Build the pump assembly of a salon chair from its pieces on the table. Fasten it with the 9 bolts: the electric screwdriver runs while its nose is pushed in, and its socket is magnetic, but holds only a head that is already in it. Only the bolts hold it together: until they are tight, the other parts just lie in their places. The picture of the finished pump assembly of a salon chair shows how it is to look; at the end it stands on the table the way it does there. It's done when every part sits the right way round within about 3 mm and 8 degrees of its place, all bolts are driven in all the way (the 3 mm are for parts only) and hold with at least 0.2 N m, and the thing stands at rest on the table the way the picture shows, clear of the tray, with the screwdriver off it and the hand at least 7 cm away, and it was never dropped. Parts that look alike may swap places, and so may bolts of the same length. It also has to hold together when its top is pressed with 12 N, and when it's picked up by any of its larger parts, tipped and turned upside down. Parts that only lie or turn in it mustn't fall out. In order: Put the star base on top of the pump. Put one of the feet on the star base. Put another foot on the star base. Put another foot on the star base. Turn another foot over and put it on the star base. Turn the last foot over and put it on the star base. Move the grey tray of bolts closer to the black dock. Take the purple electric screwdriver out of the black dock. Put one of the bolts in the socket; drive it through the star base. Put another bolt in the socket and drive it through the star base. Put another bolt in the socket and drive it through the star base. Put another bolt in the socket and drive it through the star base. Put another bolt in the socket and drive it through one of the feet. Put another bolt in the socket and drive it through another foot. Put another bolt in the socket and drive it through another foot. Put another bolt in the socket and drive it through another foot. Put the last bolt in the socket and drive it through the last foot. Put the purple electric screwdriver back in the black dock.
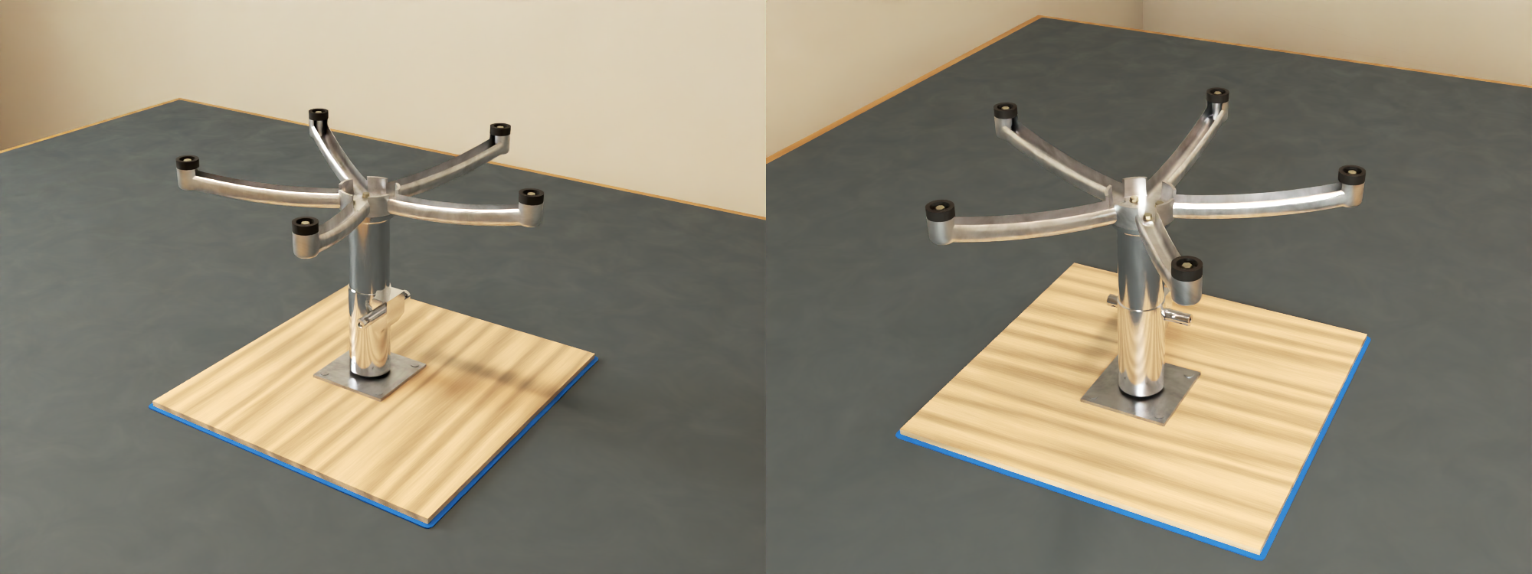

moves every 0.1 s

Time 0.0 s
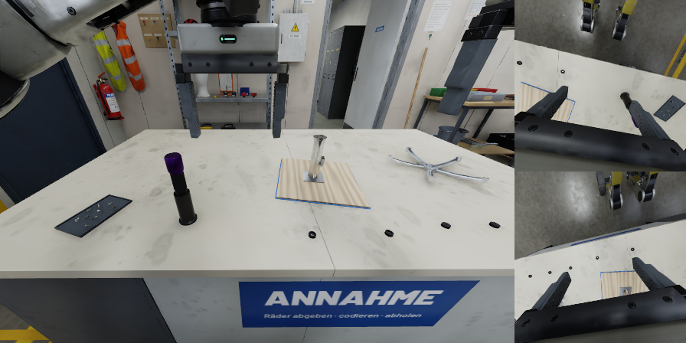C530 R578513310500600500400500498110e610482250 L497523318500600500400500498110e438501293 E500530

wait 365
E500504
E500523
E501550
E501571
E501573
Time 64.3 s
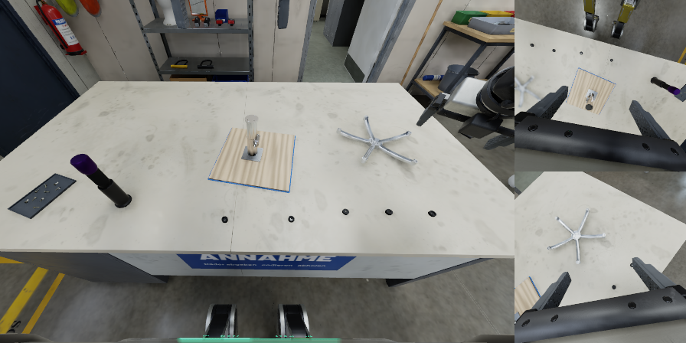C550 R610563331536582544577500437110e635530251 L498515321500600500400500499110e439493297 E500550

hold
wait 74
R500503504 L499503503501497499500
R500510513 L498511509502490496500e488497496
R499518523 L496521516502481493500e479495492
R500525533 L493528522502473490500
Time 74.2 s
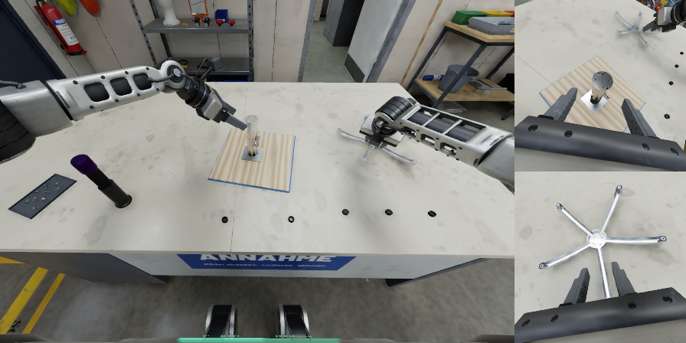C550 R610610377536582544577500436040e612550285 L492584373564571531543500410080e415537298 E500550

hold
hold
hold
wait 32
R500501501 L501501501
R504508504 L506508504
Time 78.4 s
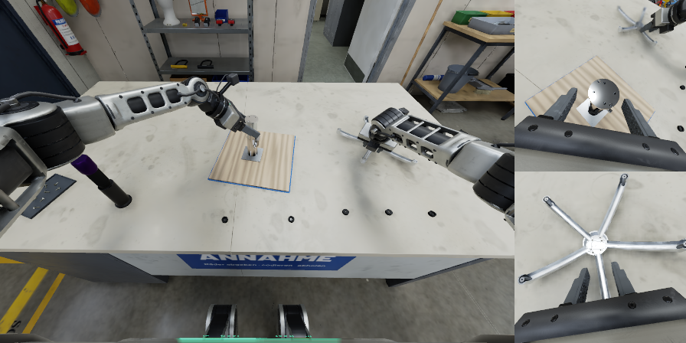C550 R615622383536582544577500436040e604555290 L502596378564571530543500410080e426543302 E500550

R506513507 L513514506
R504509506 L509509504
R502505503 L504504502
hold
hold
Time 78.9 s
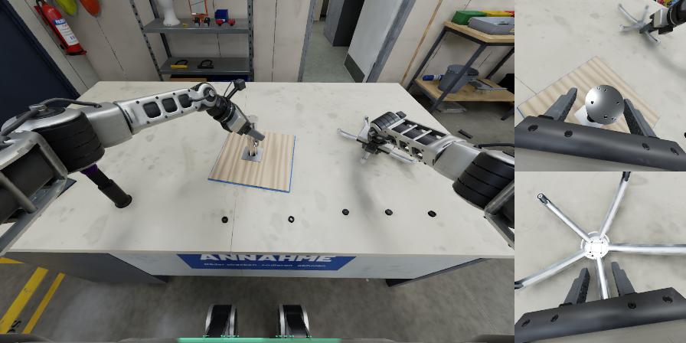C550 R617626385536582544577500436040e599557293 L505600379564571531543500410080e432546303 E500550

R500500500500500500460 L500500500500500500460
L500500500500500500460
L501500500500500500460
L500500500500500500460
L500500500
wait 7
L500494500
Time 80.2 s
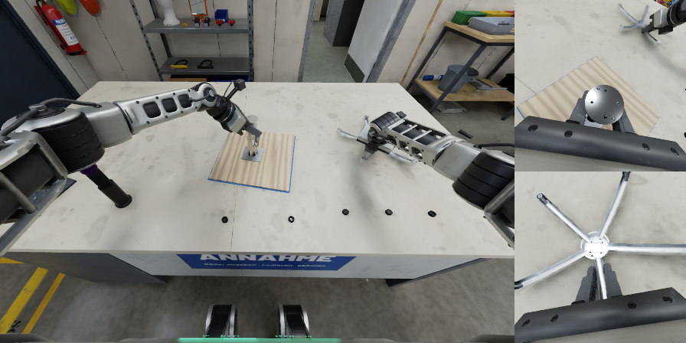C550 R617626385536582544577500436016e599557293 L505600379564571531543500410034e432546303 E500550

L500487500
L500479498
L498472494500501500500
L492471485500503499500
L487480477501505498500e471490492
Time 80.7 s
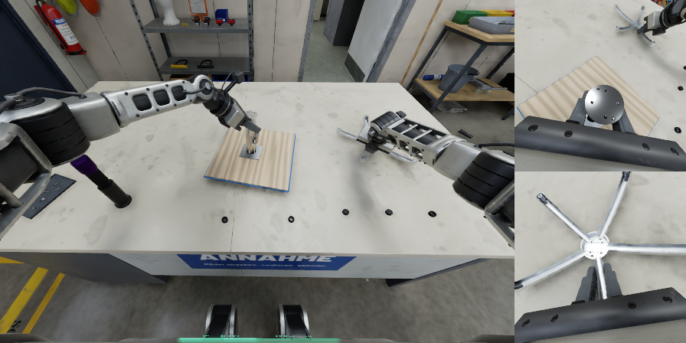C550 R616626385536582544577500436016e599556292 L504593376564572529541500409034e427542302 E500550

L486490472501506499500
L487493472501506499500
L490495477500505498500
L493498485500503498500
L497502492501502499500
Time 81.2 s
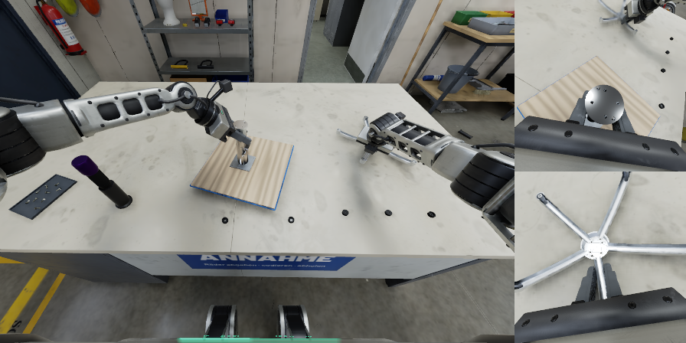C550 R617626385536582544577500436016e598557292 L498594363567571522532499405034e415542296 E500550

L498505497
L499505499500500499500
L500503500
L500500500
L500500499
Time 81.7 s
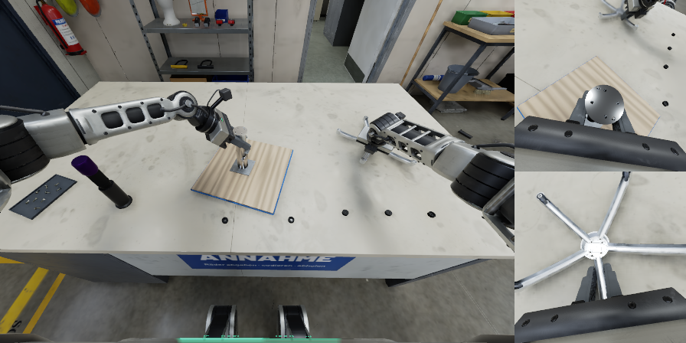C550 R617626385536582544577500436016e598557292 L497599362567571522531500405034e415545296 E500550

L499501499
L500504499500500499540
L500502500500500499540
L498506498499500501528
hold
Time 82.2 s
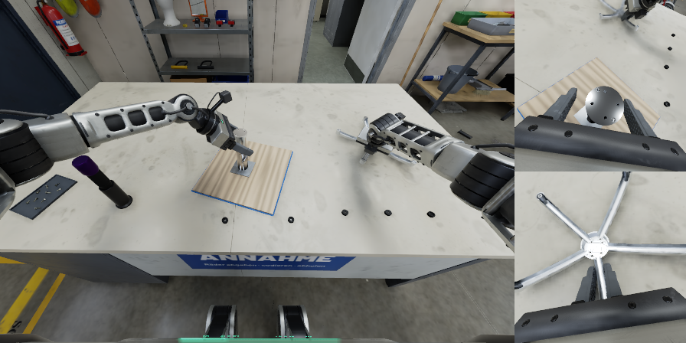C550 R617627385536582544577500436016e598557293 L498600363568570523532500405080e415546296 E500550

hold
L500502499
hold
hold
hold
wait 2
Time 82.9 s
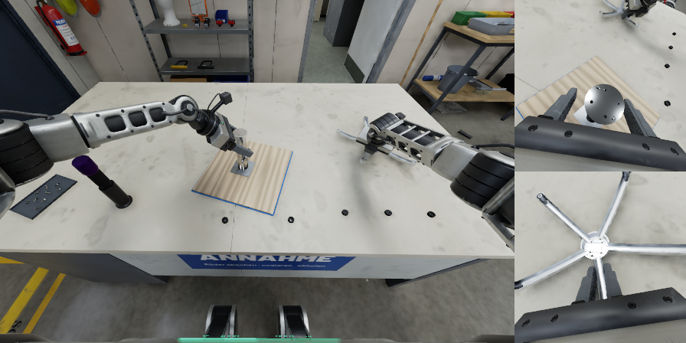C550 R617627385536582544577500436016e598557293 L497601362567571522532500405080e415546296 E500550

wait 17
R500499500
R500495500 L500495500
R501487500e500488500 L500488500e500488500
R501480500e498480501 L500481500e501480500
R499479500e497479501 L500481500e501480500
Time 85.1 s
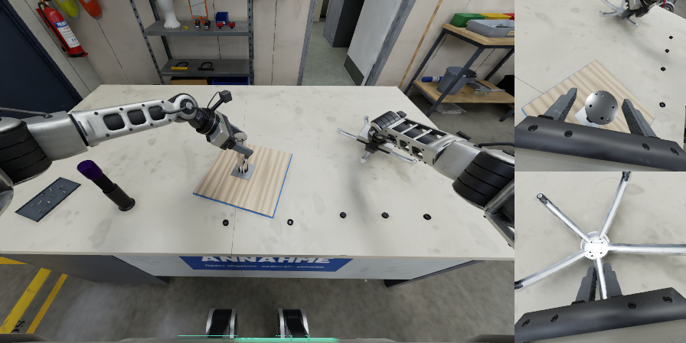C550 R617626385536582544577500436016e599558293 L497600362567571522532500405080e415547296 E500550

R499487500 L500488499
R500495500 L500495500
hold
hold
hold
hold
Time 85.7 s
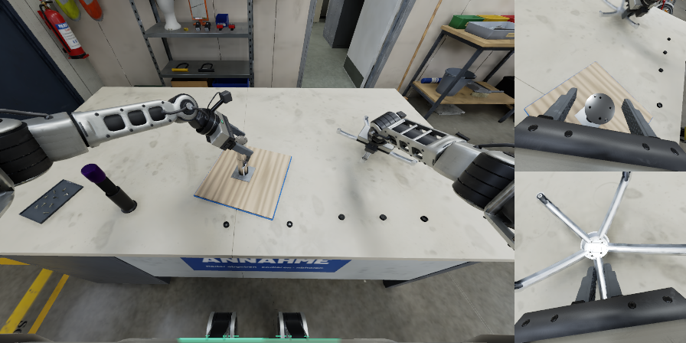C550 R616626385536582544577500436016e599557292 L497600362567571522532500405080e415546296 E500550

hold
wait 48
R499492500 L493497498
R498480500 L483491494
R488472499500498499500 L473485490
R472472496500496500500 L464482486500501502500
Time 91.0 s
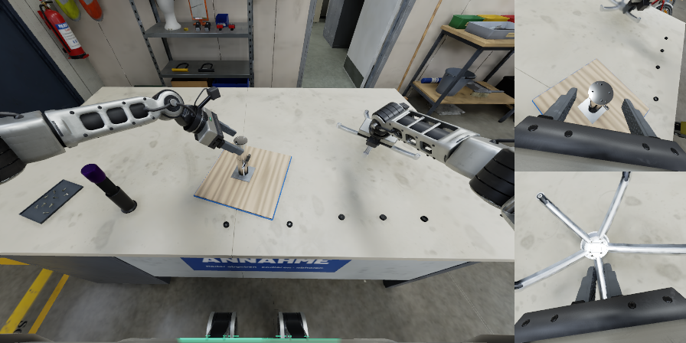C550 R612617384536582544578499438016e603554291 L489596359567571522532500405080e409544292 E500550

R460477494500494500500 L459483482500502505500
R456481493499493500500e504491499 L457485478499503509500e472479479
R453484492499493501500 L457488475498504512500
R452486492499493501500 L457490474499504514500
R452486492499493500500 L457491473499504514500
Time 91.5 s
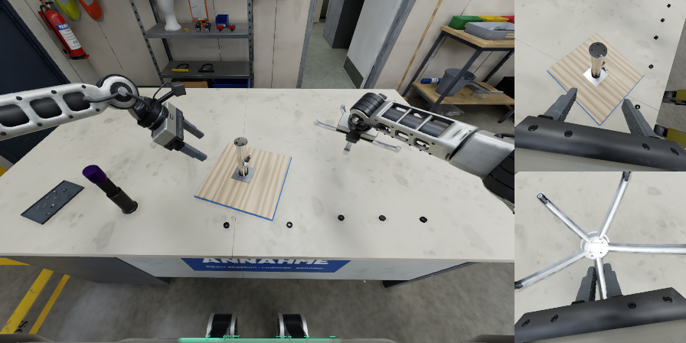C550 R588609380529583547586499448016e605551291 L465589346553583518526505403080e394535280 E500550

R452485493500493500500 L457490473498505514500
R452485493500493500500 L457489474497505514500
R452485492500493500500 L457489474497505514500
R452485492500493501500 L457489474497506514500
R453485493500493501500 L456488473497506514500
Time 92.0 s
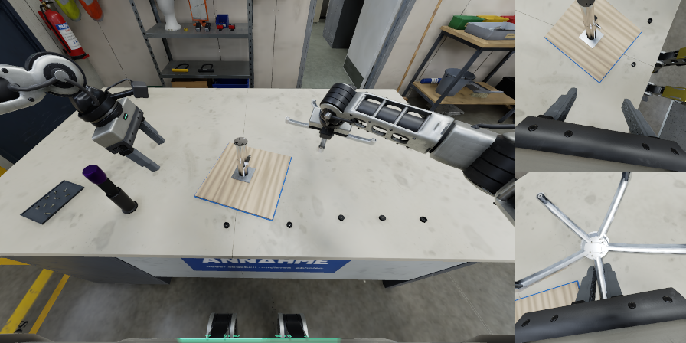C550 R561600375522584550592500460016e599550295 L441583332531594510515506401080e385529267 E500550

R453485493500493500500 L456488473497505514500
R452485492500493500500e481493512 L456488473497505514500
R452485492500493500500 L458488474496505513500
R453484492501493500500 L461489477496505512500
R453485492501493500500 L467491481497505510500
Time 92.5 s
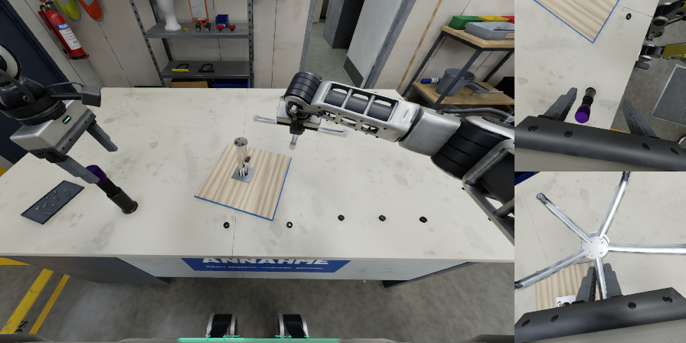C550 R535592371515583553596500473016e588548301 L419577318509600503504503400080e380527254 E500550

R453485493501493500500 L473492484497504508500
R453486493500493500500 L480494488497502506500
R453485494501493500500 L487496492498501505500
R453484493501493500500 L492498495499501503500
R453484492501493500500
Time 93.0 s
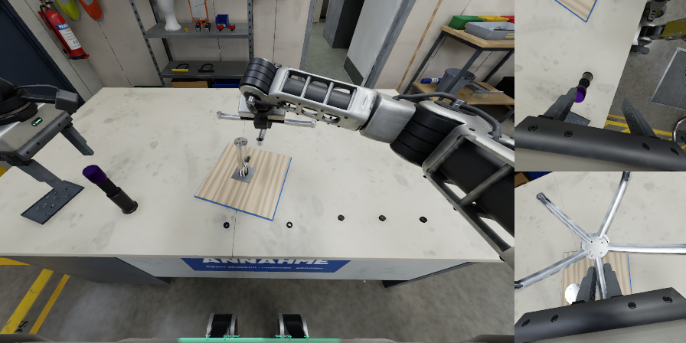C550 R509584367508583555599500486016e571545306 L411574313500600500501500400080e378527249 E500550

R453484492501493500500
R454485492501493500500
R457487493502493500500
R462489493502494500500
R470498495501496500500
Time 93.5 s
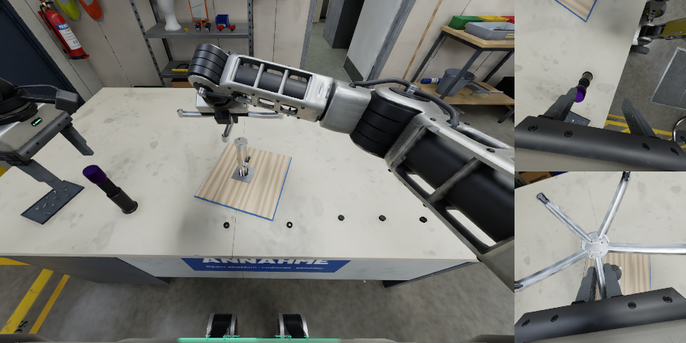C550 R485577362502582557600499498016e554540307 L411574313500600500501500400080e378527249 E500550

R479510497501497501500
R489519499
R496522500
R499520500
R500514500
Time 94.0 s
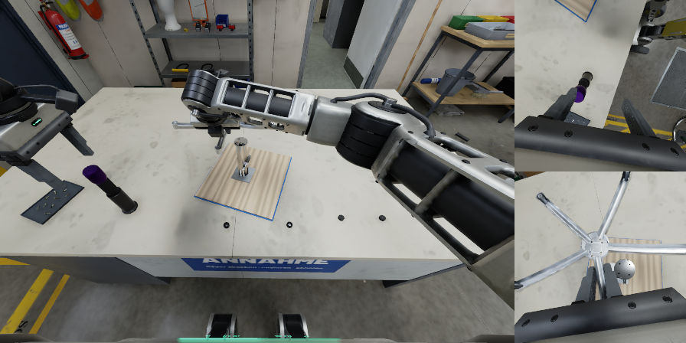C550 R481587362500582557600500500016e549544305 L411574313500600500501500400080e378527249 E500550

R500508499
hold
R501500500
hold
R500500500
hold
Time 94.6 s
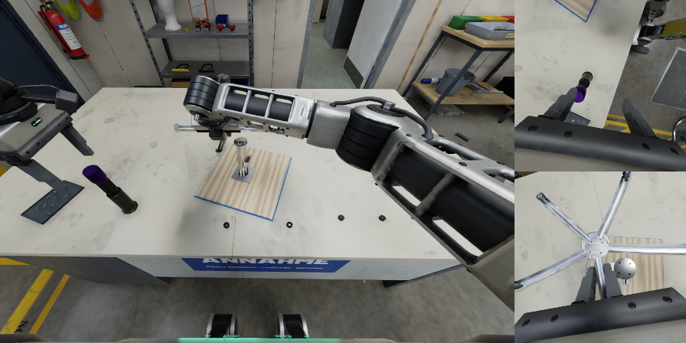C550 R481589362500582557600500500016e549546305 L411574313500600500501500400080e378527249 E500550

hold
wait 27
R502500498
R508501492
R513502487
R514502485
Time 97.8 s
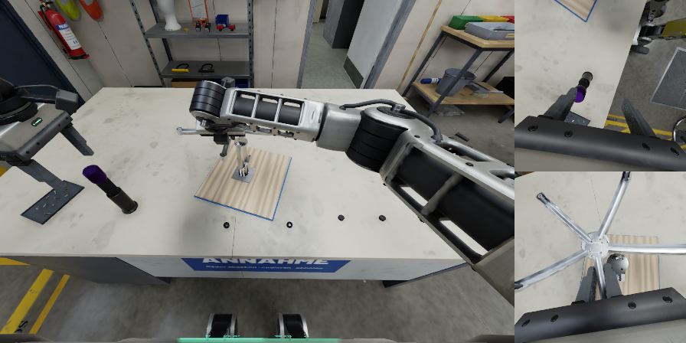C550 R485590358500582558600500500016e553547306 L411574313500600500501500400080e378527249 E500550

R514503484
R515503485
R514502486
R510503489
R507505492500500499500
